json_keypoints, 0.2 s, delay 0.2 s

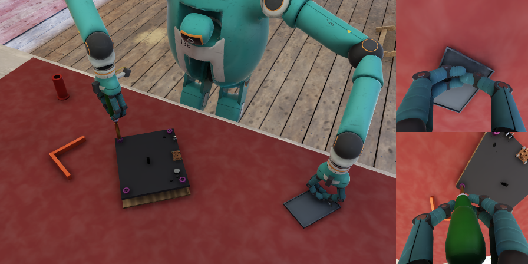R 524 -107 184, 2 0 -100, 27 96 0, 19, tips 0 -18 145, 12 19 146, -12 16 146. L 411 565 13, 1 -3 -100, 18 98 -3, 0, tips 0 5 128, 12 -3 129, -12 -4 130. Base. Camera 1147 494 918, -64 -31 -70, -44 90 1
{"right": {"points": [521.8, -106.8, 304.2, 518.9, -125.6, 184.2, 529.3, -88.4, 184.3], "thumb": [0.0, -18.1, 144.9], "index": [11.5, 19.3, 145.8], "middle": [-11.5, 16.1, 146.0]}, "left": {"points": [409.8, 569.1, 132.9, 412.7, 575.2, 12.7, 409.1, 555.5, 13.2], "thumb": [0.0, 4.8, 128.1], "index": [11.5, -2.5, 129.2], "middle": [-11.5, -4.0, 129.6]}, "base": [0.0, 0.0, 0.000]}

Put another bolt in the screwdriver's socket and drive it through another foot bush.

{"right": {"points": [512.6, -73.5, 331.1, 511.3, -82.5, 210.9, 516.1, -59.4, 211.4], "thumb": [0.0, 4.0, 134.8], "index": [11.5, -1.9, 136.9], "middle": [-11.5, 0.2, 139.0]}, "left": {"points": [403.5, 535.9, 141.6, 420.0, 505.0, 26.4, 408.6, 489.2, 30.7], "thumb": [0.0, -1.2, 124.0], "index": [11.5, 0.8, 127.0], "middle": [-11.5, 1.9, 126.5]}, "base": [0.0, 0.1, 0.000]}
